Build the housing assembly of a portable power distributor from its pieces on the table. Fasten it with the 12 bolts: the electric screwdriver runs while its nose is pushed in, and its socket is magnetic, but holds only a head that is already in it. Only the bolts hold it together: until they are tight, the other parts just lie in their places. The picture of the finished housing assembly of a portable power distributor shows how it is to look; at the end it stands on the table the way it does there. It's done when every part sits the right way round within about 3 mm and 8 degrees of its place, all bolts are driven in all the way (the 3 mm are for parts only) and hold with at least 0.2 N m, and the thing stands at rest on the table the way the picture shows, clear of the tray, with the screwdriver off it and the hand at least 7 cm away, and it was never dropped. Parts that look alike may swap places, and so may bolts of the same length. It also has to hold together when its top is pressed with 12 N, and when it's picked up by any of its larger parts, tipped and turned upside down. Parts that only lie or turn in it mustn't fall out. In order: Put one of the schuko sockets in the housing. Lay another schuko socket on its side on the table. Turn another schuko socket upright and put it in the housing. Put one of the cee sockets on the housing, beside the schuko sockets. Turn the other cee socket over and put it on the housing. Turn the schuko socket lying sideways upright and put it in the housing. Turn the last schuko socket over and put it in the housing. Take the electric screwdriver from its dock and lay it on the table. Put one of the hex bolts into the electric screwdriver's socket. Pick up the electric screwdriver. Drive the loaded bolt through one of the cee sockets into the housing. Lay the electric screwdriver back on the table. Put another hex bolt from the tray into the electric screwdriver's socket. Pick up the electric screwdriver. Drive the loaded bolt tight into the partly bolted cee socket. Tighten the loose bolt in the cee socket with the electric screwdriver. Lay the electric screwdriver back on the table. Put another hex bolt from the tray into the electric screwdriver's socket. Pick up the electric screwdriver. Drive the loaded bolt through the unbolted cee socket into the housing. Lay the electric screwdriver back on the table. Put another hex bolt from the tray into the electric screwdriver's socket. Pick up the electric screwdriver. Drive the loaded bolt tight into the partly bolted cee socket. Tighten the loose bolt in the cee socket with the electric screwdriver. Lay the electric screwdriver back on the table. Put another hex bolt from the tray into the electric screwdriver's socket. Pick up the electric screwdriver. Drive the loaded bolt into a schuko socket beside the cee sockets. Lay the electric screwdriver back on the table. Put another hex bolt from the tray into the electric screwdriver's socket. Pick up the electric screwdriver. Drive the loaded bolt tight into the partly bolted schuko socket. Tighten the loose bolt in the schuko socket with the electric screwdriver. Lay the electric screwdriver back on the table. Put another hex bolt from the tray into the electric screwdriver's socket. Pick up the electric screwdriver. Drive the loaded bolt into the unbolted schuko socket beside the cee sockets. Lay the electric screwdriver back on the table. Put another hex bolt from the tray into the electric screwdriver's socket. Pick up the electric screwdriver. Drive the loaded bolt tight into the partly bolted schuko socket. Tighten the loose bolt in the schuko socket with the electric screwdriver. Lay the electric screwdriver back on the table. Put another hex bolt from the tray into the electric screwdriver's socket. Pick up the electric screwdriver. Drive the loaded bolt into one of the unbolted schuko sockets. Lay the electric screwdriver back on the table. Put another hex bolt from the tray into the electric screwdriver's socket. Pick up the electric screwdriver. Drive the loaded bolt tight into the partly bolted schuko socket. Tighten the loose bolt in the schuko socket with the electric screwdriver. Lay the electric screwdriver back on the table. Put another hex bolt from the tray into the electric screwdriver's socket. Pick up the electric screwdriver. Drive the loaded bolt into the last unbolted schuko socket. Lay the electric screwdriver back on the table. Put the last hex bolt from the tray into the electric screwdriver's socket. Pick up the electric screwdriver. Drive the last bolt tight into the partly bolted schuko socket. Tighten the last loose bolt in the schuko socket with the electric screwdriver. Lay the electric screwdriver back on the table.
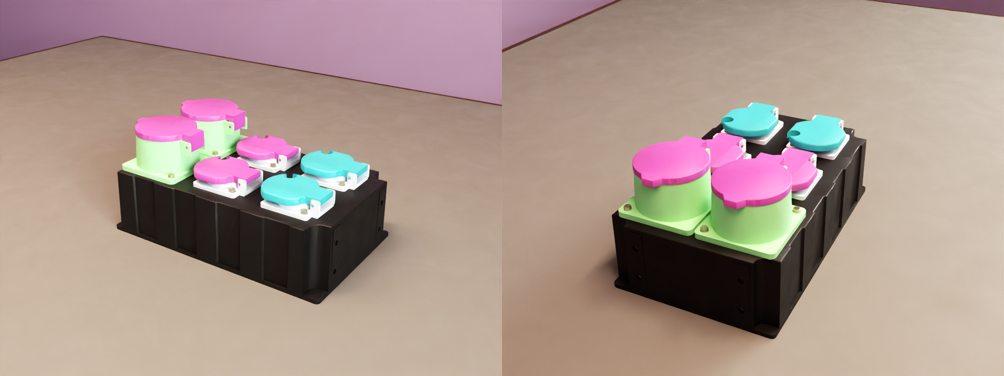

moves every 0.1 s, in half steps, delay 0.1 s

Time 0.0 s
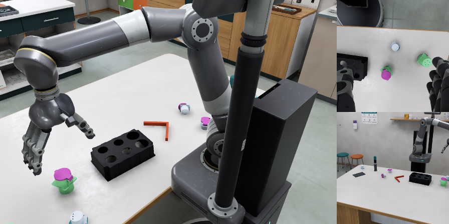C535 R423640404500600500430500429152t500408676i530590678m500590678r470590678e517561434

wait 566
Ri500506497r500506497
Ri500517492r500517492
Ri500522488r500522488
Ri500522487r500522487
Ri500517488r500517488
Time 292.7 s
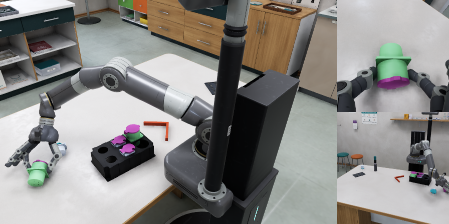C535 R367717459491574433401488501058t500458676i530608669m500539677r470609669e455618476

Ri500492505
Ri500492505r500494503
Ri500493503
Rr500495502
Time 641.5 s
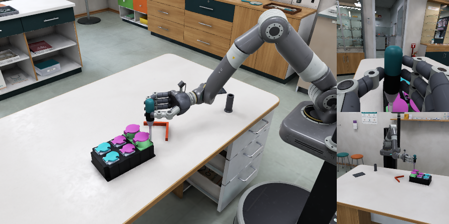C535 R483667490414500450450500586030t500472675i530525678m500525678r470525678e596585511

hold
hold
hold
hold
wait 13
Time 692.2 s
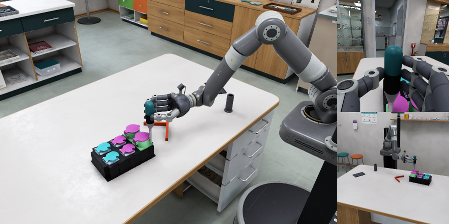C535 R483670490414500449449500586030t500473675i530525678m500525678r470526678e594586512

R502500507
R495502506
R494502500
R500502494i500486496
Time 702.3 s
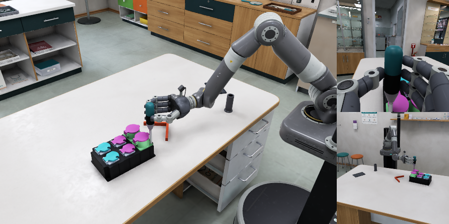C535 R483672490414499450450500586030t500473675i530525678m500525678r470525678e593588512

hold
R501516498
R501518498
hold
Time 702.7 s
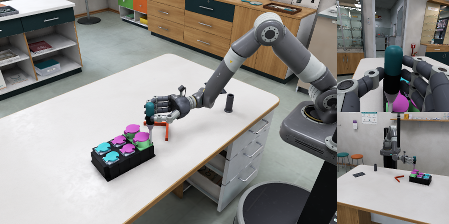C535 R483672490414499450450500586030t500473675i530525678m500525678r470525678e592588512

R502516501
hold
hold
R500516500
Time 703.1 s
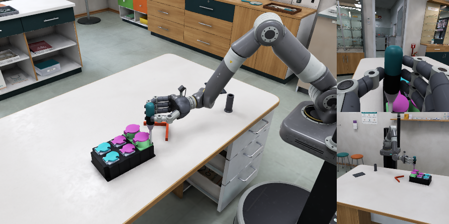C535 R483672490414499450450500586030t500473675i530525678m500525678r470525678e592588512

hold
hold
hold
Re499506526
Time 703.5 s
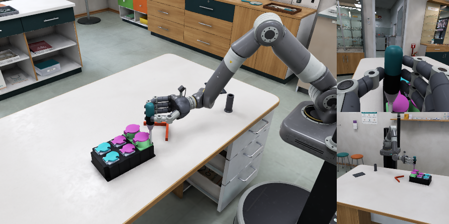C535 R483672490414499450450500586030t500473675i530525678m500525678r470525678e592589512

hold
R502512504
R501506498
R500502500
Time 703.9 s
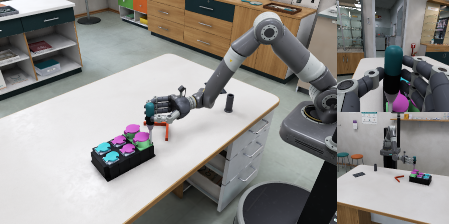C535 R483672490414499450450500586030t500473675i530525678m500525678r470525678e593588516

hold
R500486500
R500448500
R500430500
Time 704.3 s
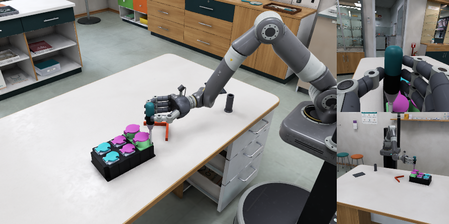C535 R483671490414500449449500586030t500473675i530525678m500525678r470525678e594587515

R503452500
hold
hold
hold
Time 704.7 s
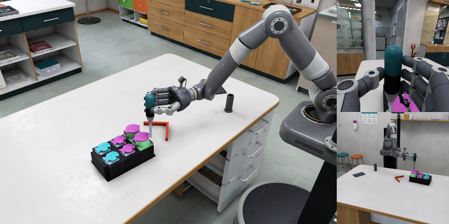C535 R483662490414500450450500586030t500473675i530525678m500525678r470525678e600581514

R502498501
hold
hold
hold
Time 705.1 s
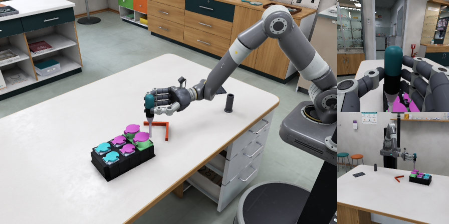C535 R483662490414500450450500586030t500473675i530525678m500525678r470525678e599582514

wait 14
R502496501
R502490501
R500482503
R507472511504494495500
R518468523507488488500
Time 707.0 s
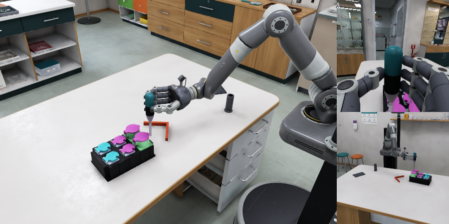C535 R483660491414501449449500586030t500473675i530525678m500525678r470525678e600581514

R529468537513480482500
R536474551521474475500
R538492561525470474500
R540510565526468472500e505498512
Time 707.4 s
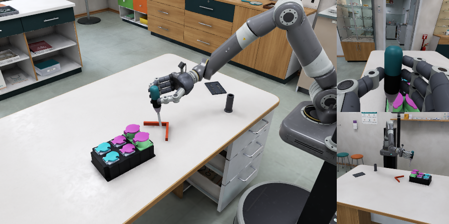C535 R491655501427523436433499575029t500473675i530525677m500525678r470525678e611574518

R540528565529466472500
R540542565530466473500
R540556567532468474500
R537564568534468479500
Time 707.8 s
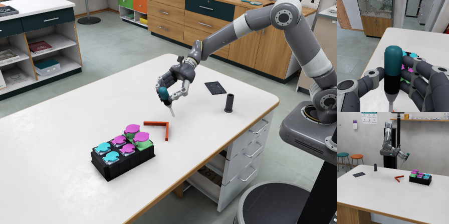C535 R499663513448548429419499559029t500473675i530525677m500525678r470525678e608575521

R536566559534468481500
R538568555533468483500
R539566553534468484500
R540566555536468485500e473524495
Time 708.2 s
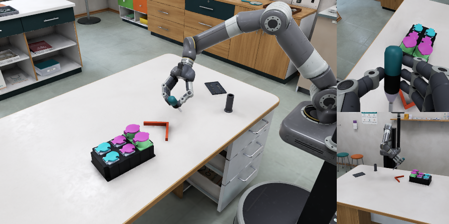C535 R508678526473571435407499538029t500473675i530525677m500525678r470525678e602582525

R543564552536468488500
R545564549536468491500
R544564547536470494500
R544564547538470495500
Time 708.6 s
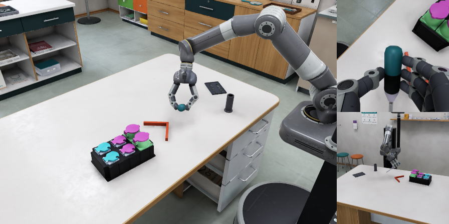C535 R519695539493589455401499512029t500473675i530525677m500525678r470525678e597586523

R543562549538468498500
R541560550538468501500
R540560552537470502500e496498468
R538562545534472503500
